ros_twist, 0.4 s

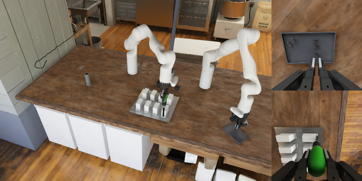R 541 101 195, 0 0 -100, 100 -2 0, 34. L 485 598 45, 0 0 -100, -66 -75 0, 7. Camera 1689 368 1190, -72 -30 -62, -36 93 -3

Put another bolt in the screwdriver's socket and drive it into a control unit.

right_twist: {linear: {x: 0.000, y: 0.000, z: -0.001}, angular: {x: 0.00, y: 0.00, z: 0.00}}
right_gripper: {position: 0.025}
left_twist: {linear: {x: 0.000, y: 0.000, z: 0.000}, angular: {x: 0.00, y: 0.00, z: 0.00}}
left_gripper: {position: 0.009}
